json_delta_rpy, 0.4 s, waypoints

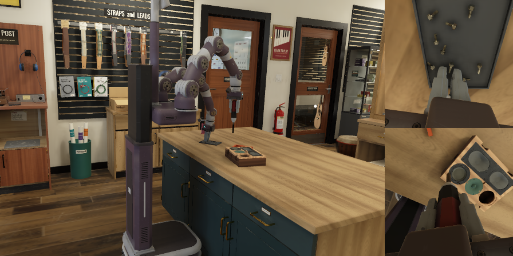R 455 -63 296, 0 0 -100, 63 -77 0, 31. L 478 331 19, -7 16 -99, -92 -38 0, 9. Base. Camera -626 -1690 554, 43 88 -19, 90 -43 3

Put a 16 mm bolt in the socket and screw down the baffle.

{"right": {"position": {"x": -0.3, "y": 0.2, "z": 1.2}, "grip": 0.00}, "left": {"position": {"x": 0.2, "y": -0.2, "z": -2.5}, "grip": 0.10}, "base": {"forward": -0.1, "left": 0.1, "turn_left": 0.0}}
